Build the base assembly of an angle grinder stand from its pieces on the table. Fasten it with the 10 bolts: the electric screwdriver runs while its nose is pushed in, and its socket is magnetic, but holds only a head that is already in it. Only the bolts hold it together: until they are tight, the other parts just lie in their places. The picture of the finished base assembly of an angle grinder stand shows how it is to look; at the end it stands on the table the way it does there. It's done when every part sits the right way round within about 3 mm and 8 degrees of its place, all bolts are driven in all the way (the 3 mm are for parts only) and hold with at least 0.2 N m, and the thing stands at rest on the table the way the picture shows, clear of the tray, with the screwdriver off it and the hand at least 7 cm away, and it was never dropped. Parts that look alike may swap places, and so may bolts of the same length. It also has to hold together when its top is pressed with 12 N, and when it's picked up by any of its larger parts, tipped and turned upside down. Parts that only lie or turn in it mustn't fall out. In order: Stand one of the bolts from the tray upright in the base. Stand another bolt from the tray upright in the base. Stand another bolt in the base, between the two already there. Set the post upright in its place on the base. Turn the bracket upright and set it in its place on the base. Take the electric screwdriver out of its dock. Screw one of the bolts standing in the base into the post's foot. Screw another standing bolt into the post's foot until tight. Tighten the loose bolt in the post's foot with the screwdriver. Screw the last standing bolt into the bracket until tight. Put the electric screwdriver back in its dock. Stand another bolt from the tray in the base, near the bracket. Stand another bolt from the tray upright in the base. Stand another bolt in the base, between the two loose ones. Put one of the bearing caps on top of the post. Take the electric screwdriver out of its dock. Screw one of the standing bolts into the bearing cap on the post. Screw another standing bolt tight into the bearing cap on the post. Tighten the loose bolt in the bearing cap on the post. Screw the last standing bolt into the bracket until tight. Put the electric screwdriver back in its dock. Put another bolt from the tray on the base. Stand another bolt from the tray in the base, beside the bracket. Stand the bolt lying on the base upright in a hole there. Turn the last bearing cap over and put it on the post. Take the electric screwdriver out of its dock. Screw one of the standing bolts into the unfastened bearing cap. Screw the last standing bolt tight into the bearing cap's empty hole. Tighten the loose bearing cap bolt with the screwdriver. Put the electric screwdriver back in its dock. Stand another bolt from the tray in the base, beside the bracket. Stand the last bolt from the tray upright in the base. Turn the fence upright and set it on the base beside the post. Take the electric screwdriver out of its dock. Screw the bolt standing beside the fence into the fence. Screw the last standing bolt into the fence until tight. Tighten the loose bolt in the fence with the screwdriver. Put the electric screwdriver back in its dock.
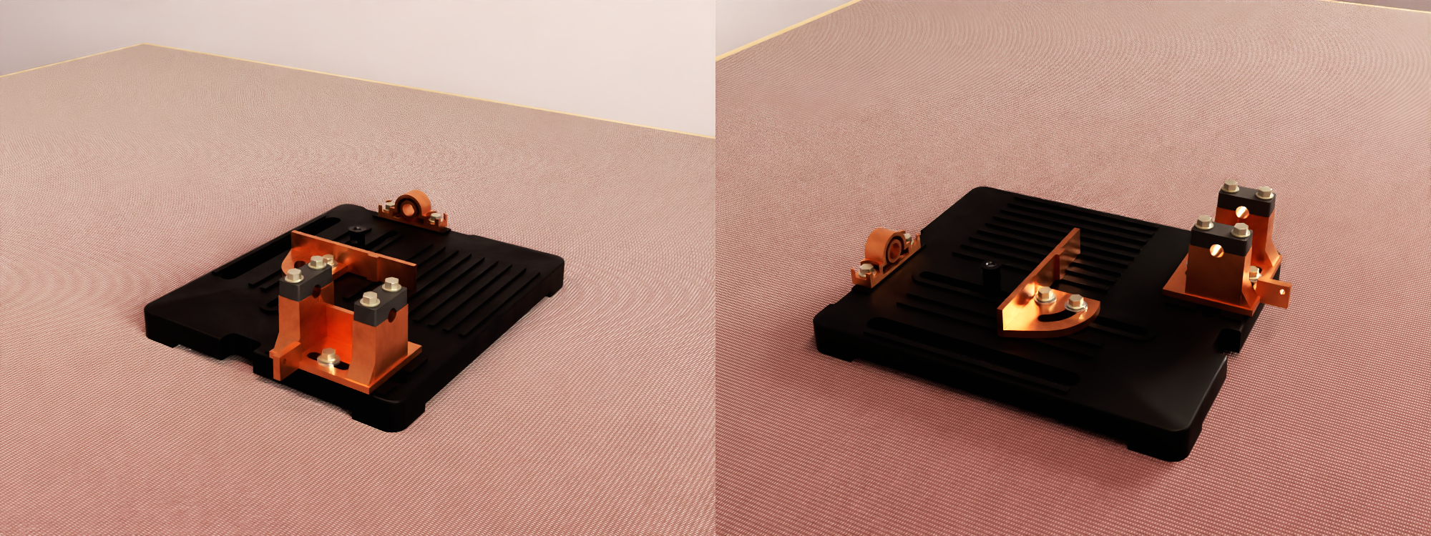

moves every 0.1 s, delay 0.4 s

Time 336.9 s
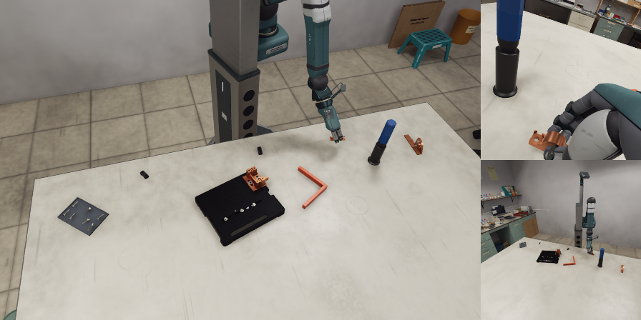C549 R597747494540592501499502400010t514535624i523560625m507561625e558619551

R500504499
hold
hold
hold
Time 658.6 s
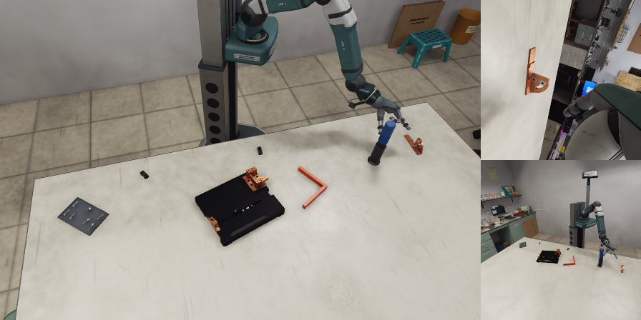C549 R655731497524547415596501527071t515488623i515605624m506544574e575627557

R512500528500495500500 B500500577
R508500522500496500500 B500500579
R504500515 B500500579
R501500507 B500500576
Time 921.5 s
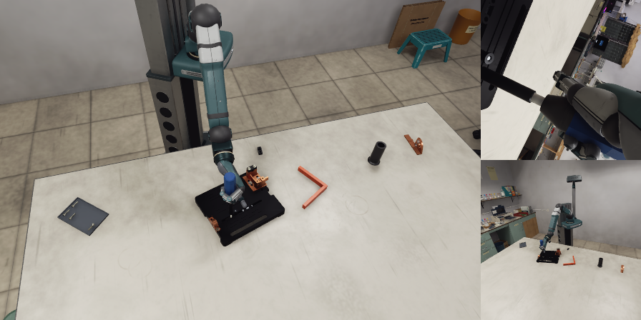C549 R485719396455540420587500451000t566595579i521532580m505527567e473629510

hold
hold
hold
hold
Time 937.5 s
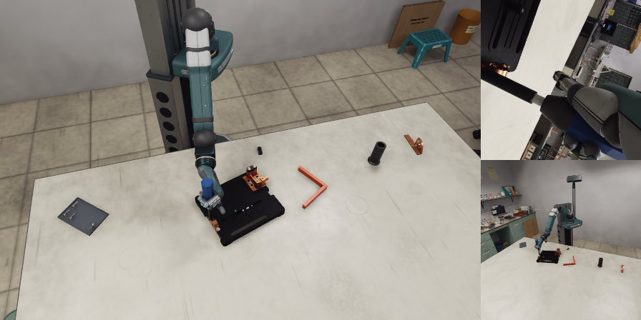C549 R468723393447540425582500443000t566596579i521532580m505527567e466633507

hold
hold
R499504500
hold
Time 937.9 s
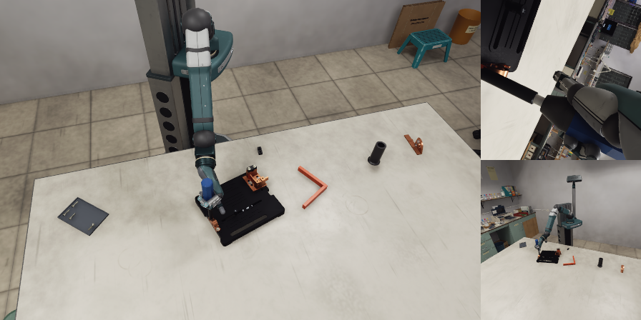C549 R468724393447540425582500443000t566596579i521532580m505527567e466634506

hold
hold
R499504500
hold
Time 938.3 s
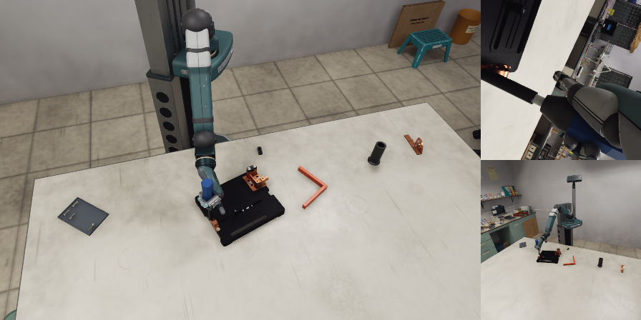C549 R468724393447540425582500443000t566596579i521532580m505527567e466634506

R499501500
R500499501
hold
hold
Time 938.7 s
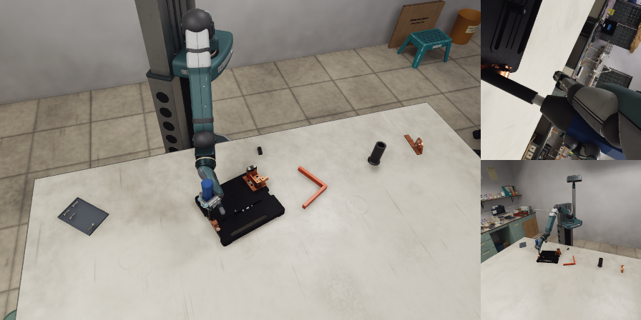C549 R468724393447540425582500442000t566596579i521532580m505527567e466634506

hold
hold
hold
hold
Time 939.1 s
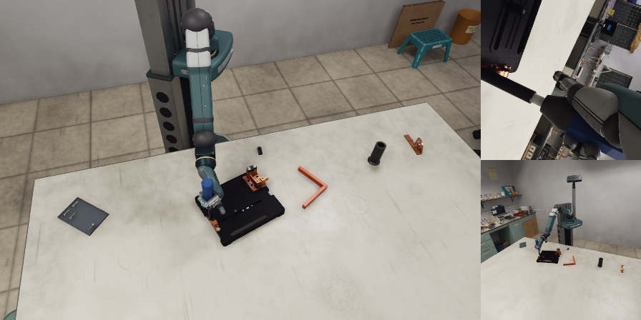C549 R468724393447540425582500443000t566596579i521532580m505527567e466633507

hold
hold
hold
hold
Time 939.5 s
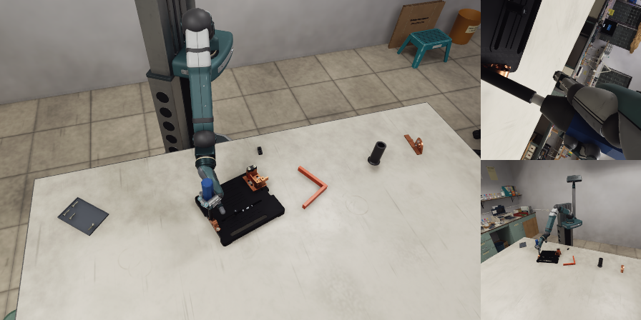C549 R468724393447540425582500443000t566596579i521532580m505527567e466633507

hold
hold
hold
hold
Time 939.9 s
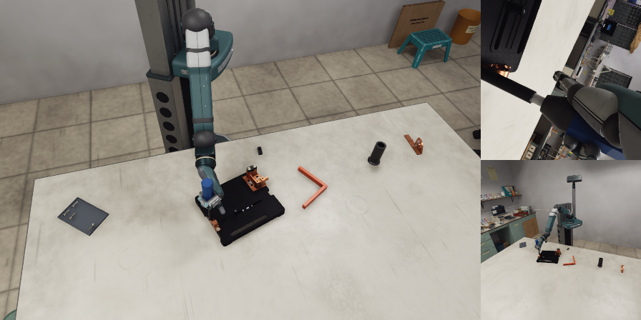C549 R468724393447540425582500443000t566596579i521532580m505527567e466633507

hold
hold
hold
hold
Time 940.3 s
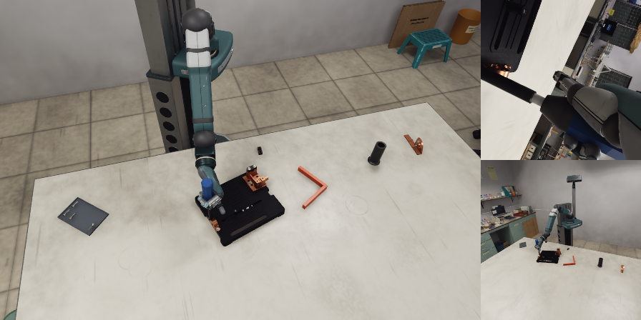C549 R468724393447540425582500443000t566596579i521532580m505527567e466633507

hold
hold
R499503499
R499504499
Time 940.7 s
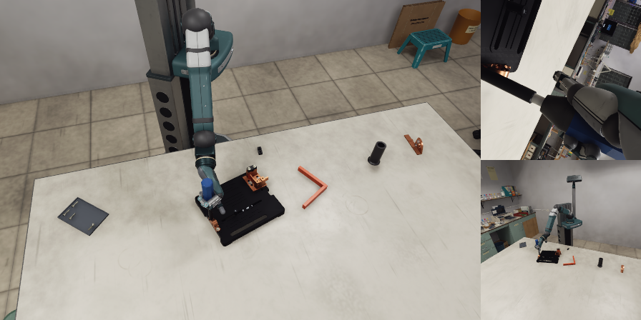C549 R468724393447540425582500443000t566596579i521532580m505527567e466633507

R499505499
hold
hold
R499503500
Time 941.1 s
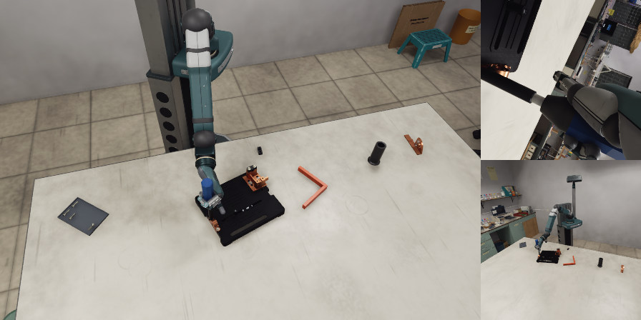C549 R468724393447540425582500442000t566596579i521532580m505527567e466634506

hold
hold
R499503500
hold
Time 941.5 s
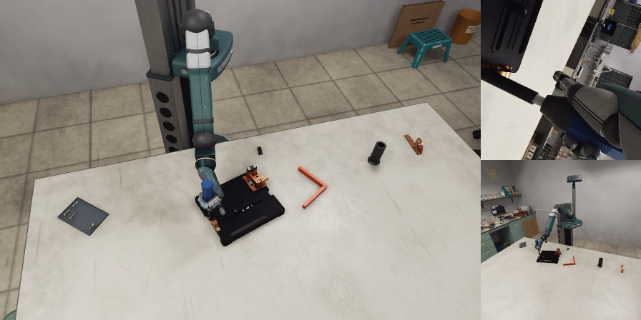C549 R468724393447540425582500442000t566596579i521532580m505527567e466634506

R499504500
hold
hold
R499503500
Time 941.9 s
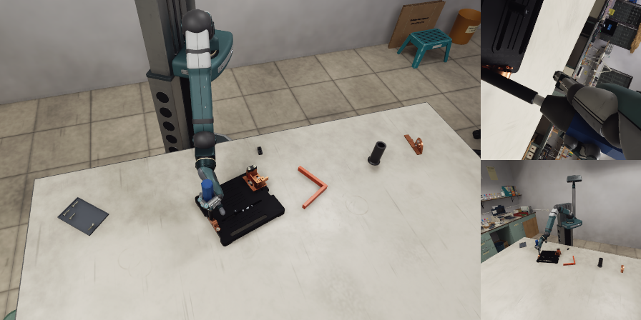C549 R468725393447540425582500442000t566596579i521532580m505527566e466634506

hold
hold
R499503500
hold
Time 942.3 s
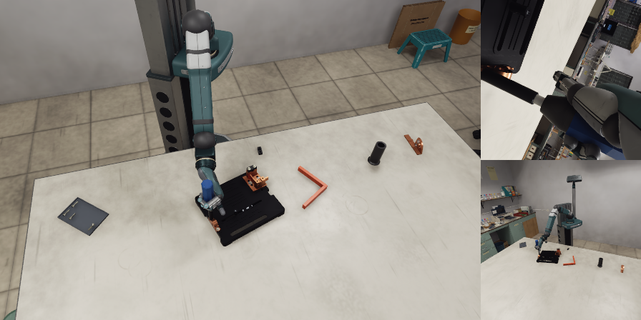C549 R468725393447540425582500442000t566596579i521532580m505527566e466634506

R499504500
hold
hold
hold
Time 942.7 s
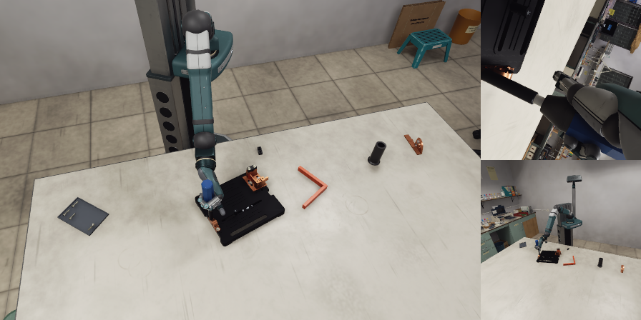C549 R468725393448540425582500443000t567595579i521532580m505527566e466635506

R498503500
hold
hold
hold
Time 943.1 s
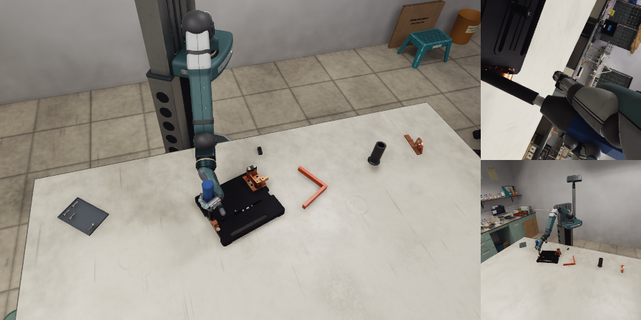C549 R468725393447540425582500443000t567595579i521532580m505527566e466635506

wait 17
R499502500
R499500500
R499497500
R499494500
R499489500
R499482500
R500480500
R500485500
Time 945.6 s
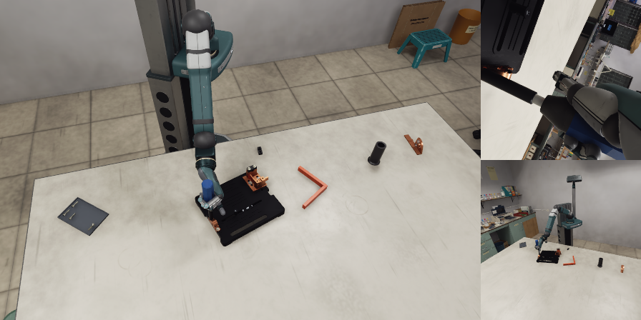C549 R468724393447540425582500443000t567595579i521532580m505527566e466634506

R500492500
hold
R500498501
hold
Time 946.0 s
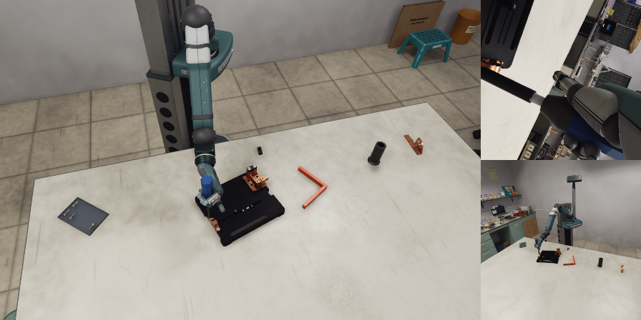C549 R468719393447540425582500443000t567595579i521532580m505527566e466630509

hold
hold
hold
hold
hold
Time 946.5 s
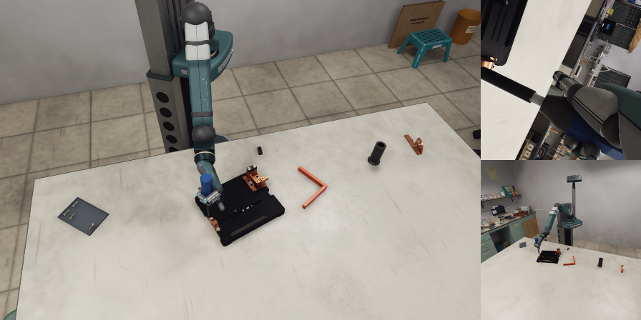C549 R467717393447539425582500443000t567595579i521532580m505527566e466630509

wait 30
R501496500
R501491501
R500482501
R500474500
R504471499
R512474500501498499500
R524481500501496500500
R535489500501495500500
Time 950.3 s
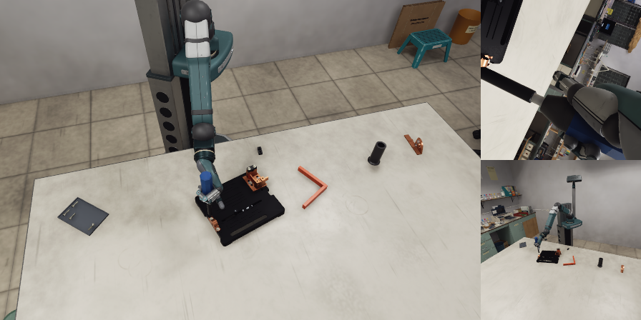C549 R467713393447539425582500443000t567595579i521532580m505527566e466626511

R542497499501494499500
R546500499500493499500
R548500500500493500500
R549500502500493500500
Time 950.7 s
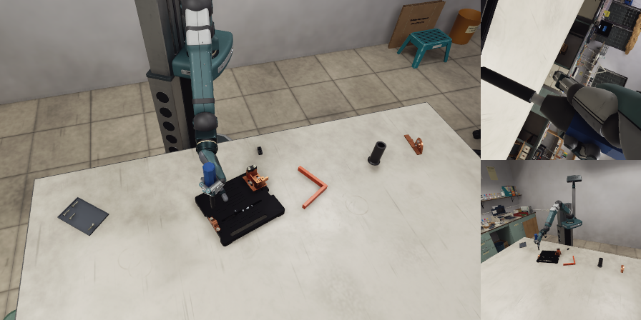C549 R476703392451540423584501446000t567595579i521532580m505527566e468622515

R549500504500493499500
R550501506501493499500
R550500507501492500500
R549498509500492500500
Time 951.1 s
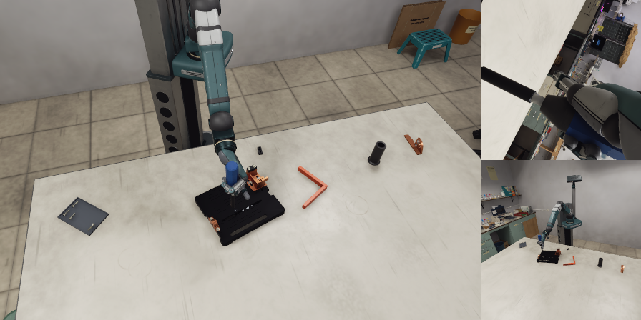C549 R492704391457540419589500454000t567595579i521532580m505527566e475625514

R549498510500493499500
R549498511501493499500
R549499513501493500500
R549499514500492500500
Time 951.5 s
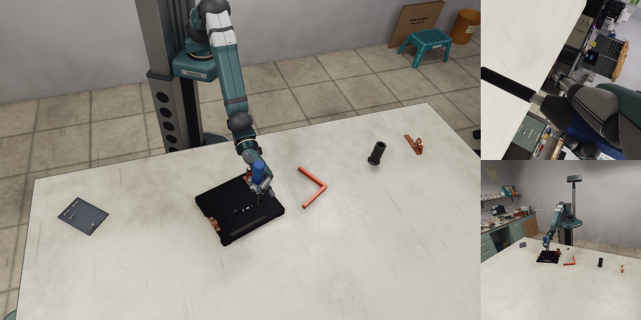C549 R512704393466540415593501463000t567595579i521532580m505527566e482626515

R549499514500493500500
R548500515501493499500
R548499516501493499500
R548499518500493500500
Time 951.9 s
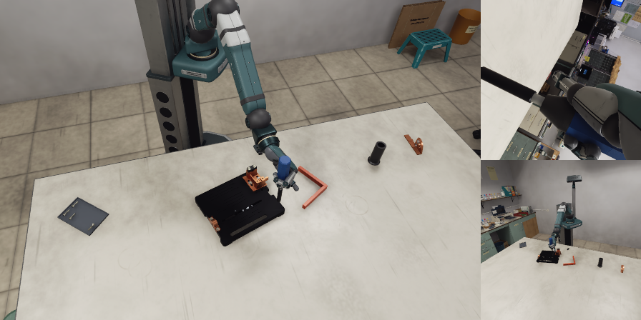C549 R532704397475540412596500472000t567595579i521532580m505527566e489628516

R547498520500492500500
R546499522501493500500
R546498523501493500500
R547499523500493500500
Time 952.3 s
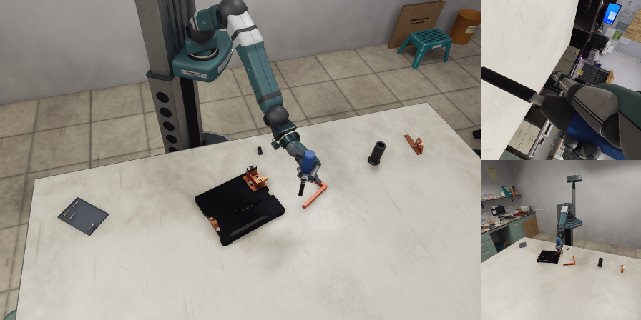C549 R551704403484540410598500482000t567595579i521532580m505527566e496630518

R546500525500493499500
R545499526501493499500
R543498528501493500500
R543498529500492500500
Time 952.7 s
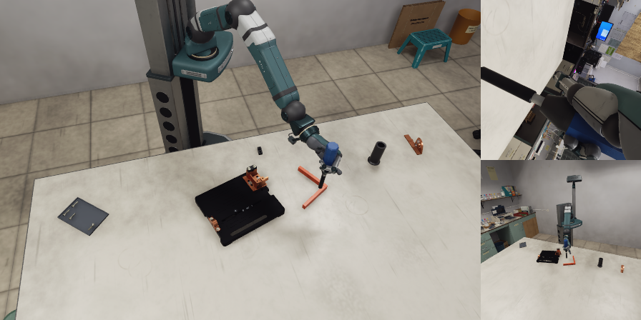C549 R570704411493540409600500492000t567595579i521532580m505527566e503632521

R543499530500492500500
R543498531501493500500
R543498531501493500500
R543498532501493500500
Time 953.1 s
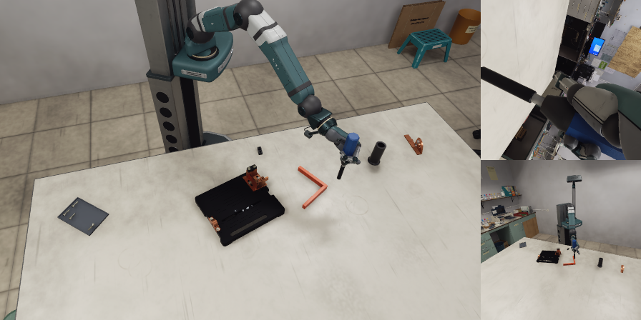C549 R588704421502540408600500502000t567595579i521532580m505527566e509634524

R542500533501493500500
R540500535500493499500
R539500537500492499500
R540499538500492500500
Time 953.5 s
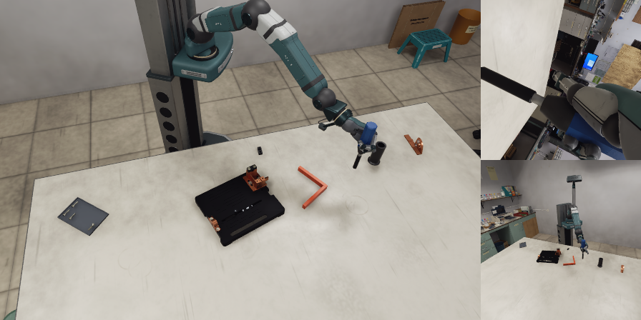C549 R605704432511540409599500512000t567595579i521532580m505527566e516637529

R538500538501493500500
R535500538501493500500
R528500533501494500500
R520500524501496500500
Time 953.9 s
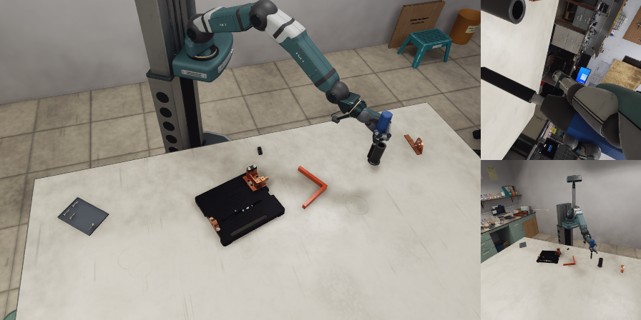C549 R622704446521539410597500522000t567595579i521532580m505527566e522640534

R512499514501497500500
R505499507
hold
hold
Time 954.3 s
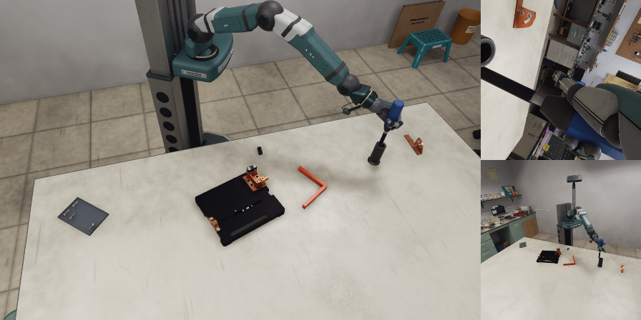C549 R635704459528540413595500531000t567595579i521532580m505527566e526642538

hold
hold
hold
hold
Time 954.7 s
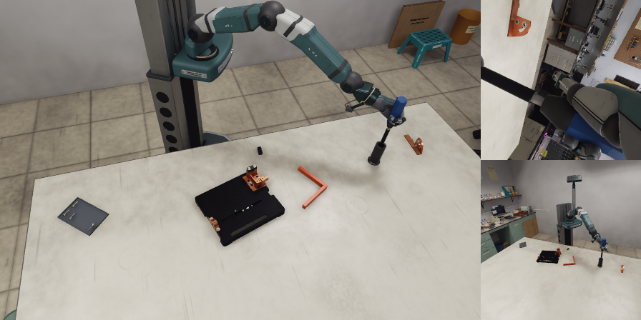C549 R637704462529540413595500532000t567595579i521532580m505527566e527642539

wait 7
R500502500
R500507500500500501500
R500515499
R500520499
R500524500
R500524501
R500519502
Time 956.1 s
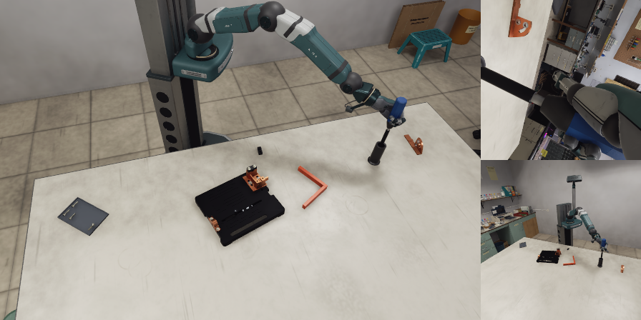C549 R637707461529540413595501532000t567595579i521532580m505527566e528644538

R500513502
R500506501
R500502501
hold
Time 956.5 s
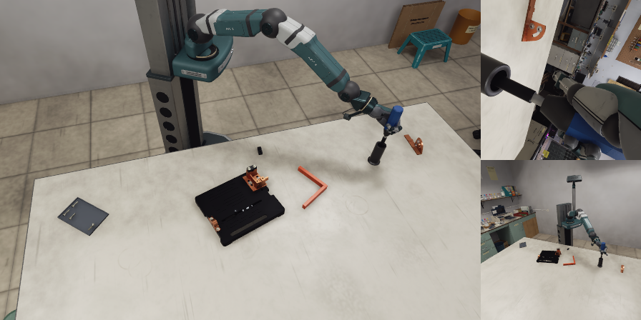C549 R637717461529540413595501532000t567595579i521532580m505527566e529650537

hold
hold
hold
hold
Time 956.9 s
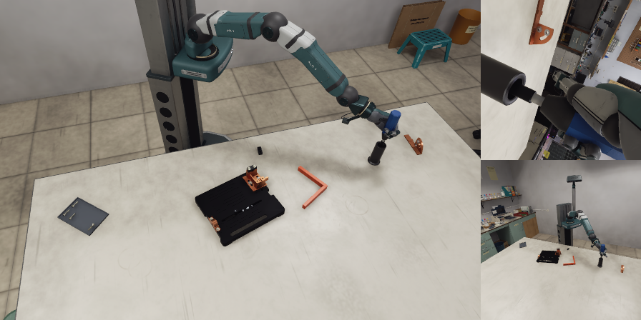C549 R637719461529540413595501532000t567595579i521532580m505527566e530651537

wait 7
R500503501
R500508501
R500514500
R501516500
R500516500
R500511501
R499506501
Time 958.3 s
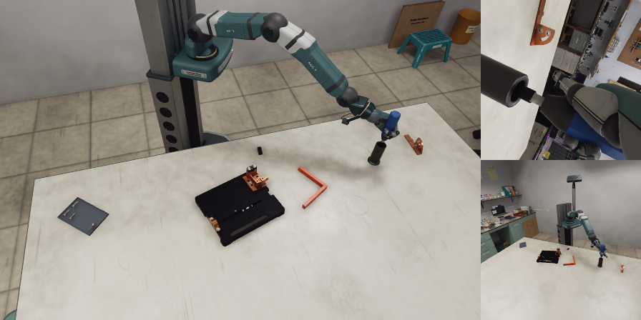C549 R637722461529540413595501532000t567595579i521532580m505527566e530654536

R500502502
R500501502
R500500501
hold
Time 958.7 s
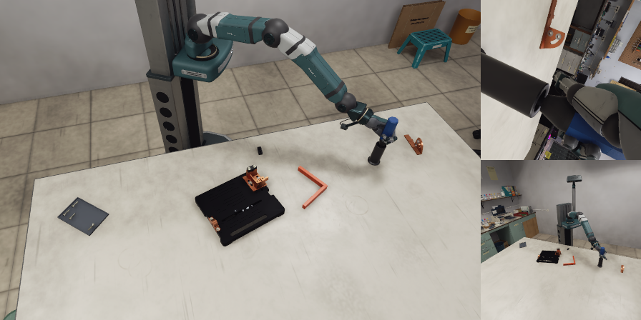C549 R637728461529540413595501532000t567595579i521532580m505527566e531657536

hold
hold
hold
hold
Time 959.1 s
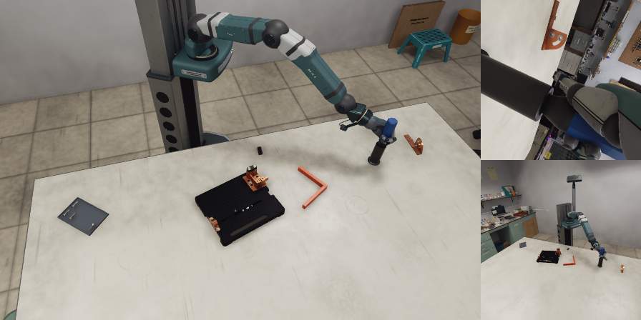C549 R637728461529540413595501532000t567595579i521532580m505527566e531658536

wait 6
R499501501
R499502501
R499503501
R500501501
hold
R500499501
hold
hold
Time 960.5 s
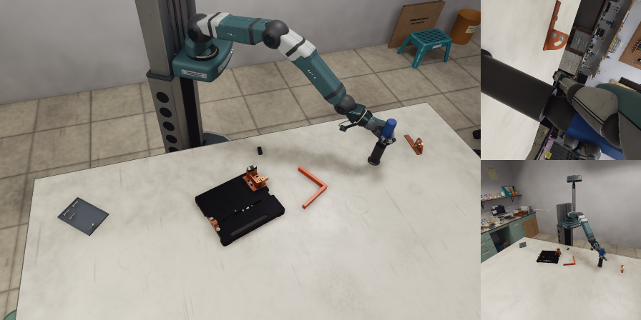C549 R637730461529540413595501532000t567595579i521532580m505527566e531658536

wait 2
R500500501500500500500i500499492m500503491
Ri500504499m500506502
Ri501522516m500519526
R500499501500500500500i502541523m500546542
Ri502544520m500553537
Ri502536510m500540520
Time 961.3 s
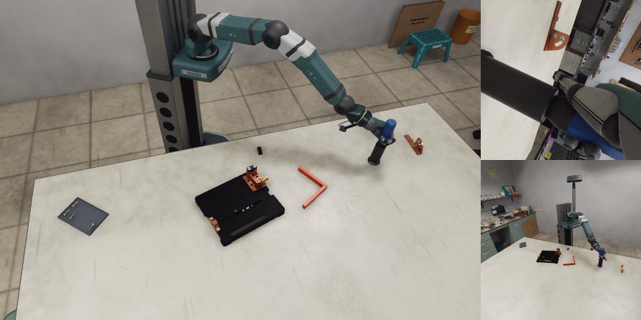C549 R637730461529539413595501532000t567595579i521532580m505527566e531659536

Rt499500500i501516502m500517505
R499500498i500504500m500507501
Ri500498500m500503500
hold
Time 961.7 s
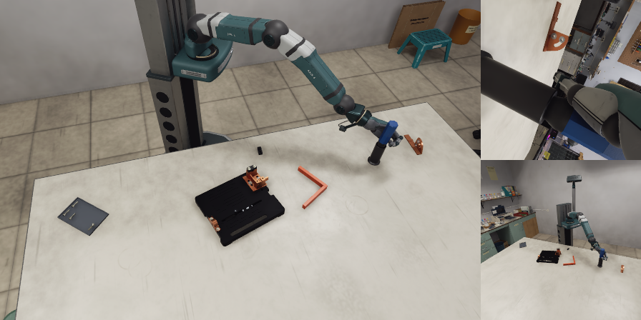C549 R637730462530539413595501533000t565596580i522573604m505572609e531658536

Rt500500501
hold
hold
hold
